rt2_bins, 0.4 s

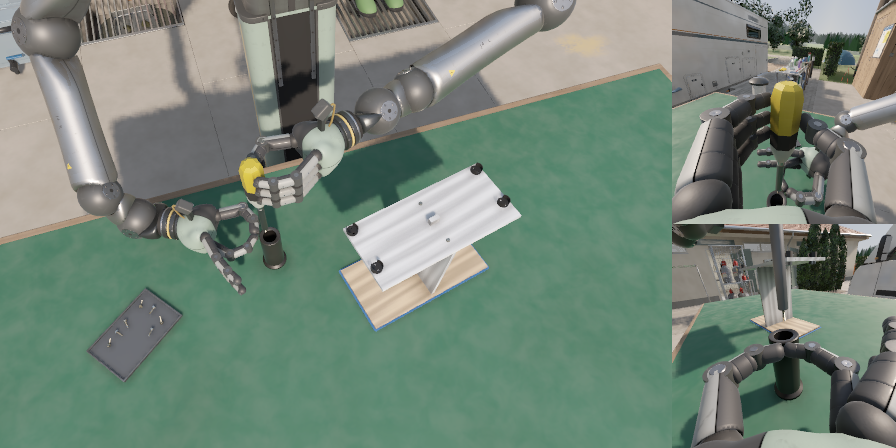R 432 -220 856, 47 88 2, 88 -47 -1, 0, tips 0 -9 129, 23 101 129, 0 7 131, -23 102 130. L 442 -199 1042, 30 -95 1, -95 -30 0, 27, tips 0 24 144, 23 -20 146, 0 -20 146, -23 -20 147. Base. Camera 863 -233 1634, -46 18 -87, 33 94 2

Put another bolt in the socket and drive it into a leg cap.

0 136 158 159 121 133 99 255 128 129 126 128 124 132 128 122 124 128 123 132 156 166 157 129 124 125 231 128 128 128 128 128 128 128 128 128 128 128 128 128 128 128
